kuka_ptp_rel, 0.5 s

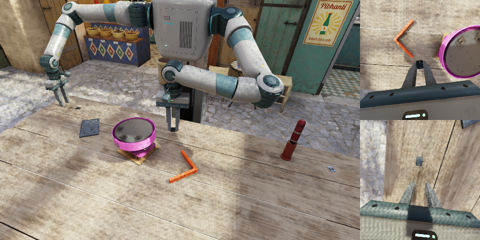R joints 86 92 -123 98 -96 54 -87, 359 -666 36, 0 0 -100, 100 9 0, 36. L joints 65 32 -77 120 -109 100 97, 489 109 153, 0 0 -100, 22 -98 0, 22. Torso joints 761. Base. Camera 1132 358 698, -76 -26 -59, -33 94 2

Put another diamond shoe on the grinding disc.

R: PTP_REL {A1 0.23, A2 0.28, A3 0.26, A4 0.40, A5 -0.25, A6 0.52, A7 0.19}
L: PTP_REL {A1 4.47, A2 -11.06, A3 -5.30, A4 -6.40, A5 1.41, A6 -2.81, A7 7.64}
L: GRIP(15.5)
SET_torso({t1 -2.0})
